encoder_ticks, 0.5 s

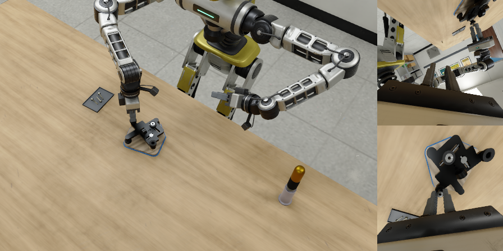R joints 92 16 -102 80 -90 75 -77, 510 -36 83, 10 4 -99, 64 77 9, 15. L joints 20 96 -40 124 -18 54 -140, 300 198 183, 1 -94 -35, 77 -22 61, 23. Torso joints 340. Base. Camera 1108 647 1228, -49 -34 -80, -60 80 2
3099,2233,888,2954,1028,2899,1177,15,2276,3136,1591,3455,1844,2662,454,23,340,0,0,2048

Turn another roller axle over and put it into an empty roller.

3084,2186,891,2860,1074,2951,1122,9,2276,3135,1591,3454,1844,2662,453,23,340,0,0,2048
